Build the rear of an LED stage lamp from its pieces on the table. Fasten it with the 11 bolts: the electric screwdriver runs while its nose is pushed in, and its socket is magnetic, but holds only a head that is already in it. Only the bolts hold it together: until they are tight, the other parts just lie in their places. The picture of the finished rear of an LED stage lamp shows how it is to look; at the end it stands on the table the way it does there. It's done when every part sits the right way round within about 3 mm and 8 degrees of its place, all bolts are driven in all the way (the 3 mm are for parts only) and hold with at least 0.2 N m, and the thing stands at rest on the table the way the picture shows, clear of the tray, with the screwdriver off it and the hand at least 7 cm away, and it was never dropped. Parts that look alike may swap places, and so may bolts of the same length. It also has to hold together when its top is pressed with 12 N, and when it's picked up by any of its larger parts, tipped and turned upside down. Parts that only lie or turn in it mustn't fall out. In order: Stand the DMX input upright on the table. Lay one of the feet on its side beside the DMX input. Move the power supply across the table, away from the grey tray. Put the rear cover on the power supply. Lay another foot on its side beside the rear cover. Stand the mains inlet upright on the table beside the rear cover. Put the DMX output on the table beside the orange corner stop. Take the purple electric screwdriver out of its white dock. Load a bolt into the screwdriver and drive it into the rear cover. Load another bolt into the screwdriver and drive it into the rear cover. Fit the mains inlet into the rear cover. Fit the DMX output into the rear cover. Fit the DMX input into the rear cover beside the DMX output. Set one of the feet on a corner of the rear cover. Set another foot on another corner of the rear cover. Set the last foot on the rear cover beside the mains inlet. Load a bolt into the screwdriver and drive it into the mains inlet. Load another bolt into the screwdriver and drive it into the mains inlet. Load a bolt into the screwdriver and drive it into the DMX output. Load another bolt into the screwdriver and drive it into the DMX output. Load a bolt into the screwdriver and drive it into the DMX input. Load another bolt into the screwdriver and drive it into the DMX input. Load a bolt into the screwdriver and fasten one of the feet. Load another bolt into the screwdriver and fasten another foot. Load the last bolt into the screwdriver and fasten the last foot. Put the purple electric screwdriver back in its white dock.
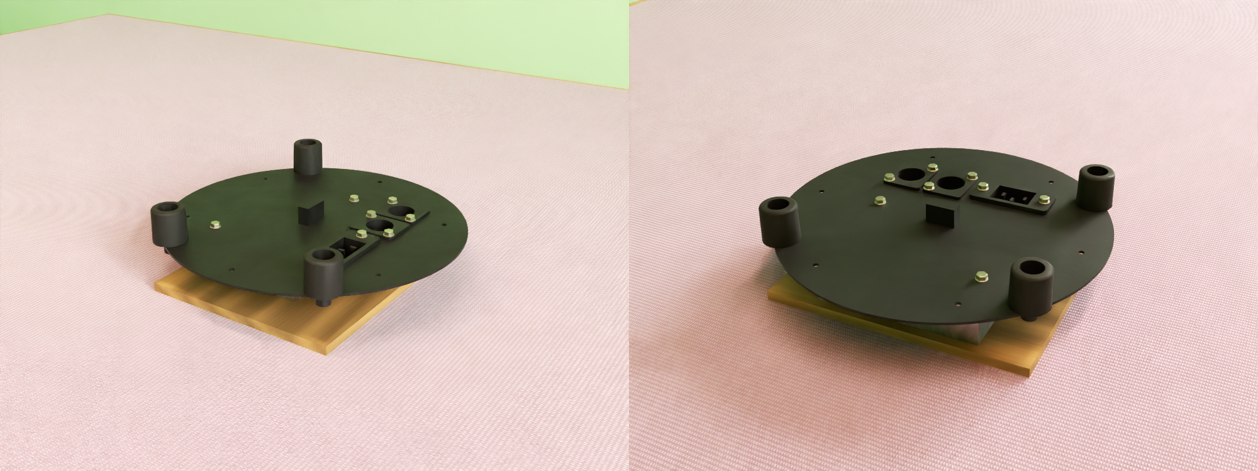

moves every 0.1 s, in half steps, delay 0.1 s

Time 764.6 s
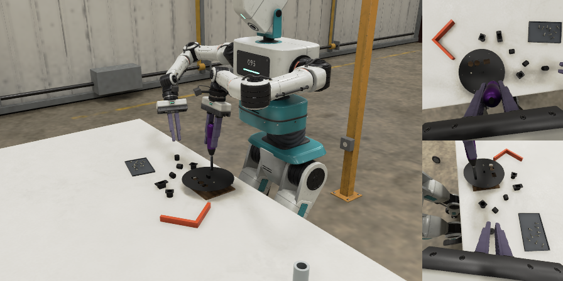C522 R464662659510580440403494475012e476590762 L497654614483598491441497581033e532584548

hold
hold
L502512500
hold
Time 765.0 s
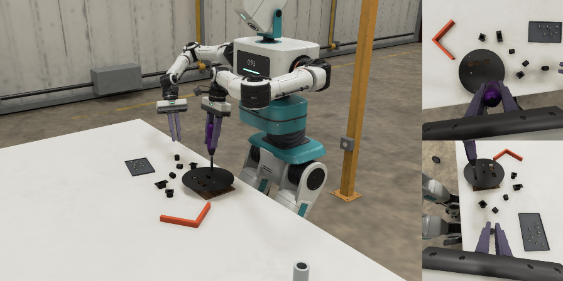C522 R464662659510580440403494475012e476590762 L497654614483598491441497581033e532584548

L502512500
hold
hold
L502512500
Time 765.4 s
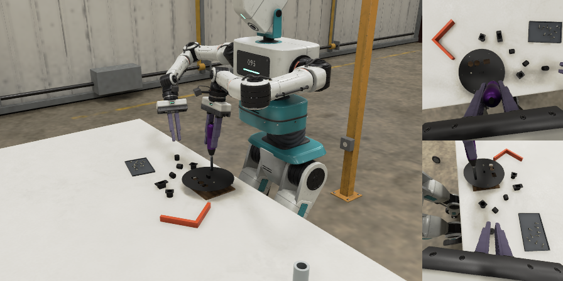C522 R464662659510580440403494475012e476590762 L497654614483598491441497581033e532584549

hold
hold
hold
hold
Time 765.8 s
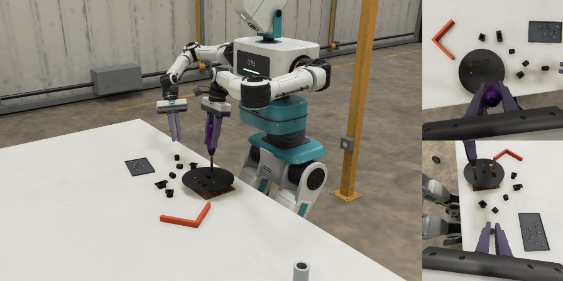C522 R464662659510580440403494475012e476590762 L497654614483598491441497581033e532584549

hold
hold
hold
hold
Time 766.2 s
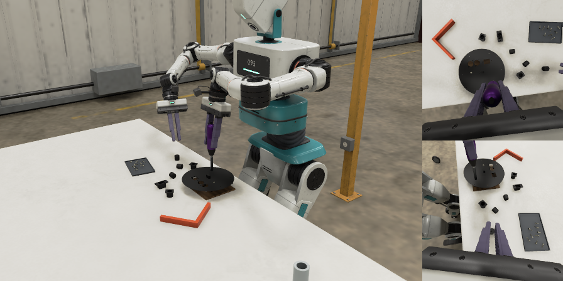C522 R464662659510580440403494475012e476590762 L497654614483598491441497581033e532584549

hold
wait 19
L502506500
L502490500
L503474495
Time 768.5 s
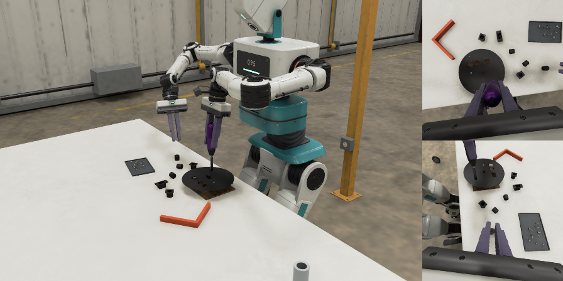C522 R464662659510580440403494475012e476590762 L497653614483598491441497581033e532583548

L504468476
L501466451
L503478425
L503492408
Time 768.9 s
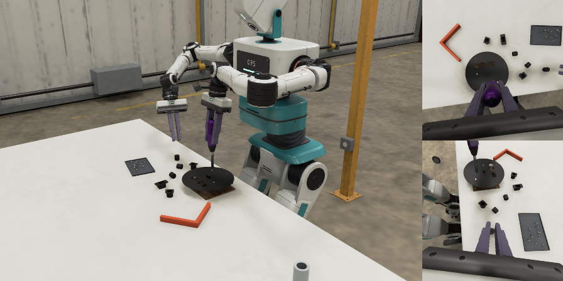C522 R464662659510580440403494475012e476590762 L498647604483598492441497581033e540581541

L505500411498498500500
L504504429
L503512462
L501516488
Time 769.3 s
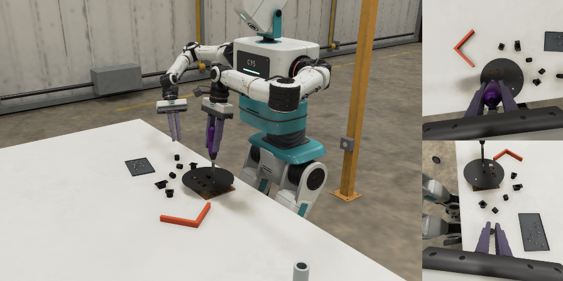C522 R464662659510580440403494475012e476590762 L499649589484598491440497580033e552582533

hold
hold
hold
hold
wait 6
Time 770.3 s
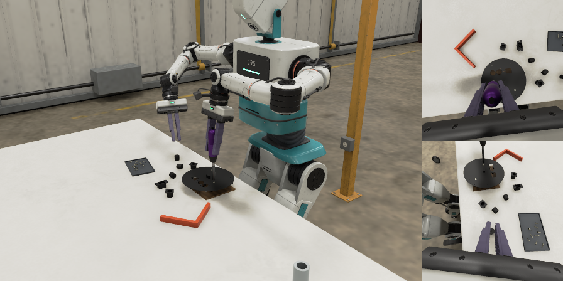C522 R464662659510580440403494475012e476590762 L499650589484598491440497580033e551582533

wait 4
L502500500
L502508500
L502514500
L500512502
L500508502
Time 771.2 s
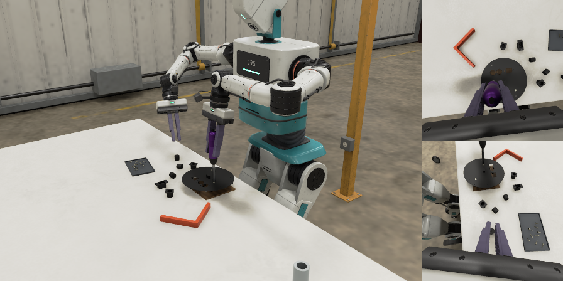C522 R464662659510580440403494475012e476590762 L499653589484598491440497580033e551584533

L500506500
L500508500
L500510500
L500510500
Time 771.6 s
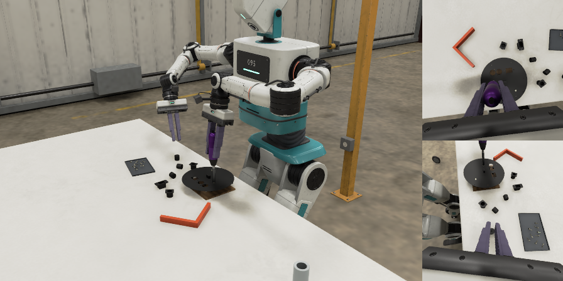C522 R464662659510580440403494475012e476590762 L499653589484598491440498580033e551584533

hold
L502506500
hold
L501506502
